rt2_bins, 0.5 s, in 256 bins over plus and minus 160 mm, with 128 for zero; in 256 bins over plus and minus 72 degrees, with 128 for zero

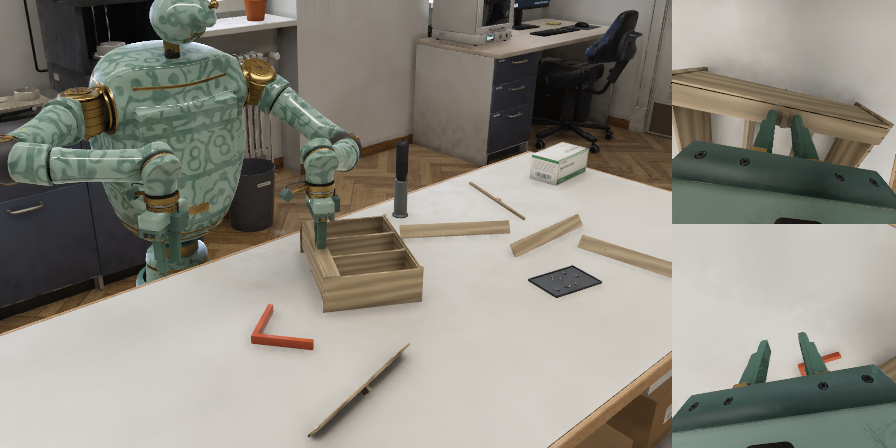R 472 -251 168, 0 1 -100, -50 87 0, 40. L 498 129 103, 0 0 -100, -88 47 0, 22. Base. Camera 1685 -828 834, -70 59 -41, 65 76 0

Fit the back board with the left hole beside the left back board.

0 128 128 128 128 128 128 163 138 161 159 133 124 124 197 128 128 128
